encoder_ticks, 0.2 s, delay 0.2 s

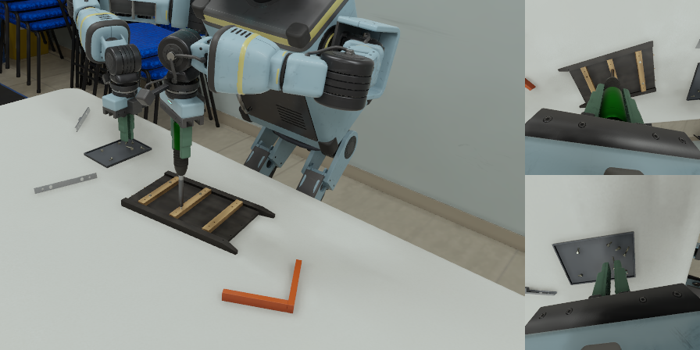R joints 129 54 -111 130 -96 76 -18, 394 -225 801, 0 0 -100, -100 -8 0, 8. L joints 133 28 -93 98 100 -91 50, 513 102 931, 0 0 -100, -34 -94 0, 31. Torso joints 338. Base. Camera 1222 830 1461, -70 -51 -50, -62 78 8
3516,2663,789,3530,950,2911,1841,8,3559,2363,994,3158,3187,1012,2616,31,338,0,0,2048

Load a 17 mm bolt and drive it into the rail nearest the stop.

3494,2657,780,3529,923,2899,1831,9,3552,2366,991,3164,3179,1017,2617,0,338,0,0,2048
